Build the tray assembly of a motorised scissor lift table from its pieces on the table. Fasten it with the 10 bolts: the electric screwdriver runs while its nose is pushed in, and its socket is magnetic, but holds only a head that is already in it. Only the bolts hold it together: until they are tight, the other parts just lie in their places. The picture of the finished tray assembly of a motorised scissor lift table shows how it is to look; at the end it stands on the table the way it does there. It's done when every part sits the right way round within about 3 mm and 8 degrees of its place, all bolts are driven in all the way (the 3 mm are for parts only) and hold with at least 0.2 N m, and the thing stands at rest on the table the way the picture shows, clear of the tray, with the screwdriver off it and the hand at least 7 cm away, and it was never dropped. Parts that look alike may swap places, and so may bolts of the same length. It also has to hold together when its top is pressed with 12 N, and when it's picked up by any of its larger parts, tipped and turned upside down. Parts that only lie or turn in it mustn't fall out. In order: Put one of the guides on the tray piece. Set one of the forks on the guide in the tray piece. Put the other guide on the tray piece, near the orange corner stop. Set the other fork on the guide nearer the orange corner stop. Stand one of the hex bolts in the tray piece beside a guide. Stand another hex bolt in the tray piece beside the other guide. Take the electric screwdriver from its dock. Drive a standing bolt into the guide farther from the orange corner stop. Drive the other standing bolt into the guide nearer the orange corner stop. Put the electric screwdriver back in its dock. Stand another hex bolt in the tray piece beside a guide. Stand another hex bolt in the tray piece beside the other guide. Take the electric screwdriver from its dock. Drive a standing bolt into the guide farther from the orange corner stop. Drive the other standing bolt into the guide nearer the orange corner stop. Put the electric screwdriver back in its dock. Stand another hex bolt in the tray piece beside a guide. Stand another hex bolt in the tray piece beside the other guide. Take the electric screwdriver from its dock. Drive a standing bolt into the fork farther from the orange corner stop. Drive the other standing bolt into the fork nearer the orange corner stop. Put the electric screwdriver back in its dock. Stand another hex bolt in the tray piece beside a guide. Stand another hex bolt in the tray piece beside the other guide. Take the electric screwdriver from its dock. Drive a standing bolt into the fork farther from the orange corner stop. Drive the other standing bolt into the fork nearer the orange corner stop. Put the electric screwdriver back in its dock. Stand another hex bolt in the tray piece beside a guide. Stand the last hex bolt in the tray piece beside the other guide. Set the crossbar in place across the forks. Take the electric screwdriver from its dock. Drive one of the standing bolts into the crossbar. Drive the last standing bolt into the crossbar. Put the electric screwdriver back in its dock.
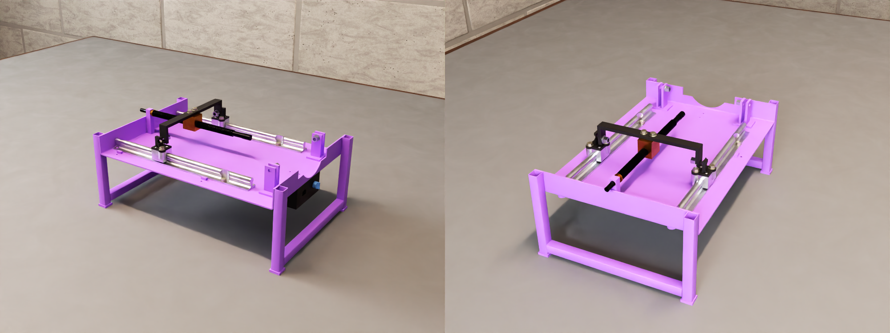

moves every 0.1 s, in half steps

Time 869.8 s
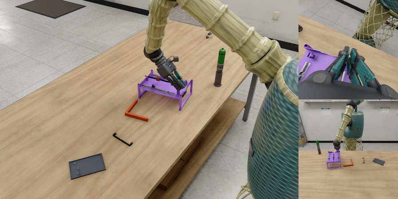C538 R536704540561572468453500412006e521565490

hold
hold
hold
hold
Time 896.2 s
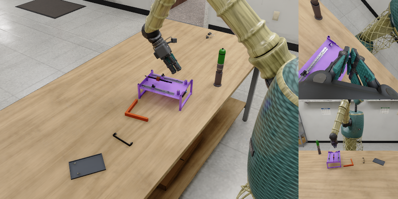C538 R533687554555579473478483404006e537552497

R566536548513526479500
R557538539512522480500
R546538528510518485500
R535534519509512489500e480534519
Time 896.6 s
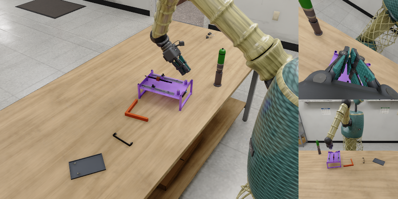C538 R544694562560574469460494408006e530563503

R527528513506508492500
R515526507504504496500
R506524503
R500516500501500499500
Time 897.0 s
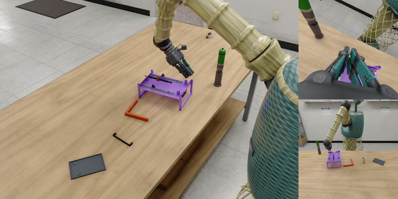C538 R549702565562572469455500411006e527568506

R499508499
hold
R500500497
hold
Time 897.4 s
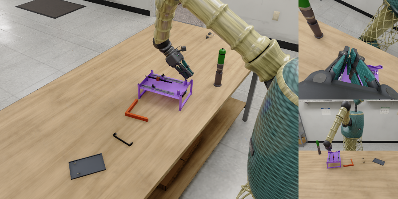C538 R549703565562572469455500411006e526570506

hold
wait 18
R501500496
R500502494
R500504494
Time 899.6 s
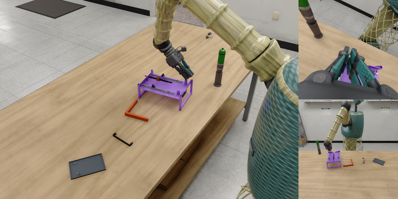C538 R549703564562572469455500411006e526570506

R500506497
R500506500
R500506500
hold
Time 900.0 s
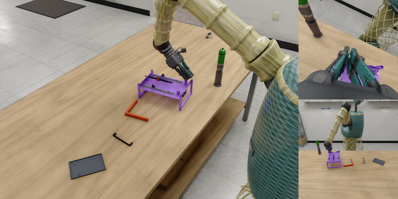C538 R549705564562572469455500411006e525571506

hold
hold
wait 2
R501498499500500500515
R501498499500500500511
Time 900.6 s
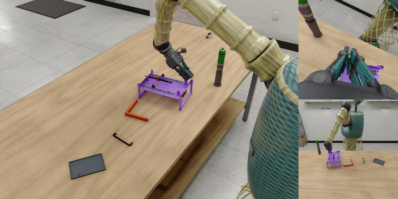C538 R549705564562572469455500411007e525571506

hold
hold
hold
hold
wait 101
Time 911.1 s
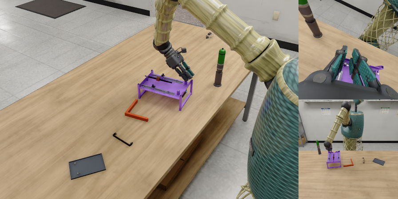C538 R549705564562572469455500411017e525571506

R500496500
R503490500
R507480502500500500503
R513470504e518476499
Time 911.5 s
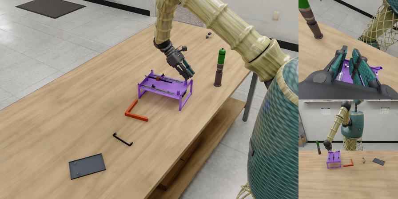C538 R550702564562572469455500411020e526569506

R515458507500500500507
R520446512
R524436516500500500505
R528426518e533456491
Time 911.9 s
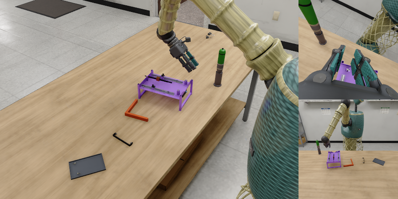C538 R555689567562572469455500411029e531562504

R536420521500500500505
R541420525
R540422528500500500505e540460495
R543424528497496503500
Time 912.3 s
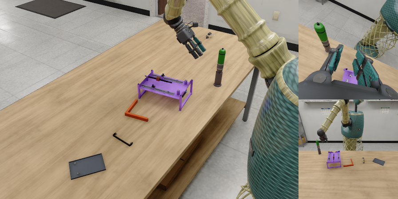C538 R564672573561573469455499410039e540551502

R546432528496492507504
R548442529493486513500e565456510
R545452529490480518504
R548462526488474522500
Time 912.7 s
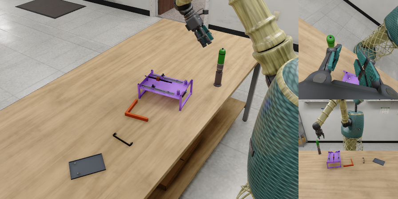C538 R574660580556578471468489406048e555541503

R546470522487466527503e609446518
R542476521487460532500e604452511
R539486518487456535503e568466493
R534496515488452537500e546474484
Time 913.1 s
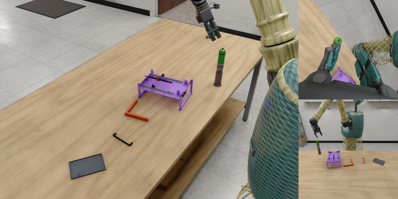C538 R584656584542588478503475403053e576531505

R532506513491448537503e540478487
R534514515492446535500e540482492
R532522513494446534503e541486499
R528530512498446532500e544488505
